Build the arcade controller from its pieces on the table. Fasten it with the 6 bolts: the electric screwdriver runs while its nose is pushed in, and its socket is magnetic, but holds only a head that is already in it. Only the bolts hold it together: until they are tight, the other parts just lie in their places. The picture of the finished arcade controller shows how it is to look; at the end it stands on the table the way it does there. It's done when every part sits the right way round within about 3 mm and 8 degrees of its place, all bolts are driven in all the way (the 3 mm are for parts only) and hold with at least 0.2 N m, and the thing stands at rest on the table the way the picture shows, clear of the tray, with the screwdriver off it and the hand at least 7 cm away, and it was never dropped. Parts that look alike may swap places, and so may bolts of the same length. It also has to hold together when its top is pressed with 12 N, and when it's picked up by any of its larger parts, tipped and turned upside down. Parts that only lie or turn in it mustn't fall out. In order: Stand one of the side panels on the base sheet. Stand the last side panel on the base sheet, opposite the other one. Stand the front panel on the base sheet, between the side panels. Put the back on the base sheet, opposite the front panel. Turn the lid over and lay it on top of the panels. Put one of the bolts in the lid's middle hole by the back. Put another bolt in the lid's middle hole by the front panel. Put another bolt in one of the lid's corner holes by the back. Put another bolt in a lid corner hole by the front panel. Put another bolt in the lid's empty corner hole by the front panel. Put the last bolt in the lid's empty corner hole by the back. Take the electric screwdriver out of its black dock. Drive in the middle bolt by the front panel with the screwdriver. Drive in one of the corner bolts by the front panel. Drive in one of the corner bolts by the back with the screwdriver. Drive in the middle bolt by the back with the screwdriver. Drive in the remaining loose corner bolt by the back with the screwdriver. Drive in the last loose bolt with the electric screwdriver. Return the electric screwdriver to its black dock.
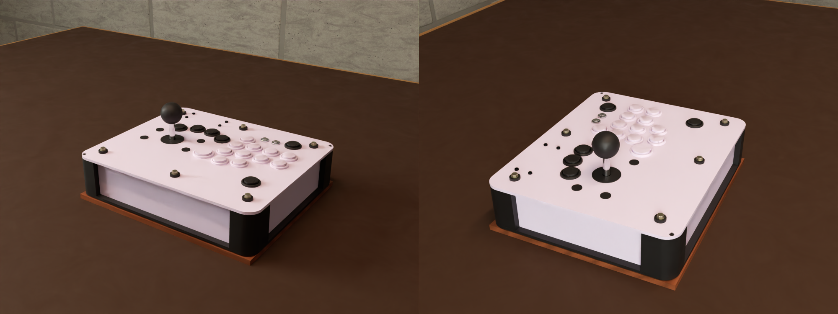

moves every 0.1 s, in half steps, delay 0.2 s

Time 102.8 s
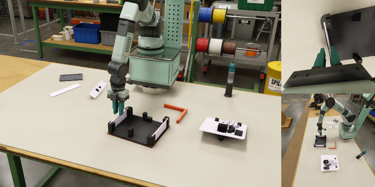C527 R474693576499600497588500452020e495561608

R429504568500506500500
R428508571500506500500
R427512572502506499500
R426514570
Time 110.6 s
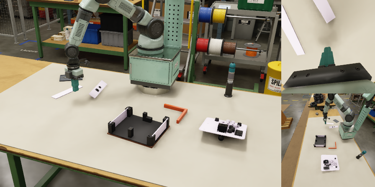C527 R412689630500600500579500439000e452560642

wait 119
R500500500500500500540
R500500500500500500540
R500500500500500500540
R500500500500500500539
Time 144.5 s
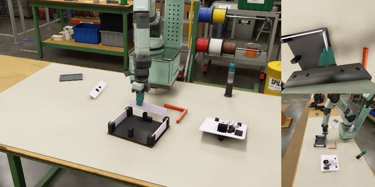C527 R500687587495600502548500588002e503552614

R502508499500498500500
R501504502
R500502500
R498500496
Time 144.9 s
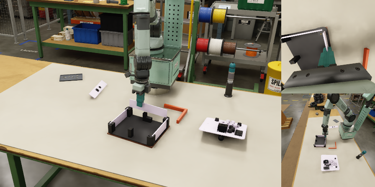C527 R501689587495600502547500588002e504553613

R499500498
R501502502
R504504500
R505504497
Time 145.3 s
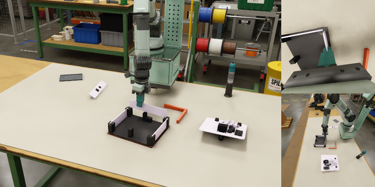C527 R501689587495600502547500588002e503553613

hold
R502504499499500498500
hold
hold
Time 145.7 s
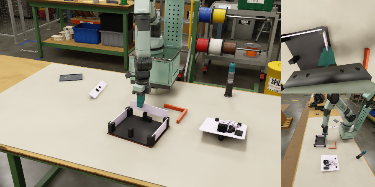C527 R501690587495600502547500588002e504554612

R504502498
R504504498
hold
R502502495
R502500495499498498500
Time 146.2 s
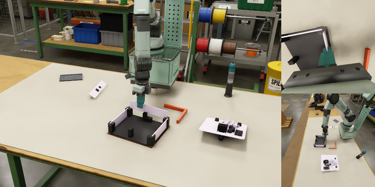C527 R501690587496600502547500588002e504554612

hold
R503500496
R504500498497500499500
R502500499
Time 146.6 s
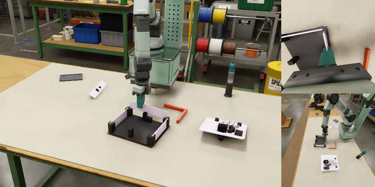C527 R501691587496600503547500588002e503555612

R503500501499502498500
R502502499
R501502497498498496500
R499504498
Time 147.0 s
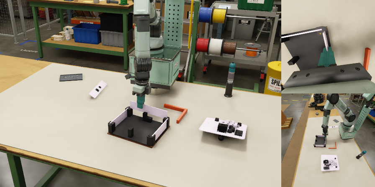C527 R501691587496600502548500588002e503555612

hold
R500502500499500498500
hold
hold
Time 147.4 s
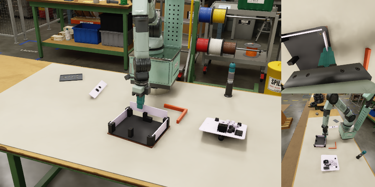C527 R501691587498600501547500588002e502555612

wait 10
R500502500
R498506501
R498514501
R500524500
R502532499
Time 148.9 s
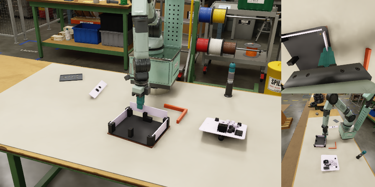C527 R501692587498600501547500588002e501556611

R503530501
R503526501
R500516500
R500510500
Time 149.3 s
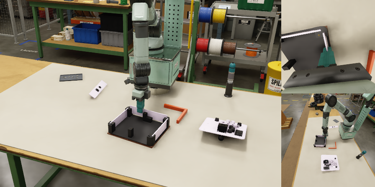C527 R501698587498600501547500588002e502560607

R500504500
R500504500
hold
hold
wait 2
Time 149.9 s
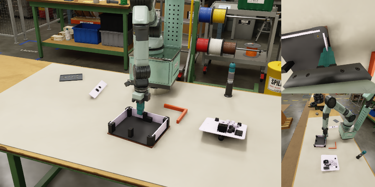C527 R501700587498600501547500588002e502562606

hold
hold
hold
hold
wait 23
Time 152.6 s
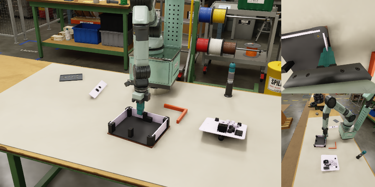C527 R501700587498600501547500588002e502562606

hold
hold
hold
hold
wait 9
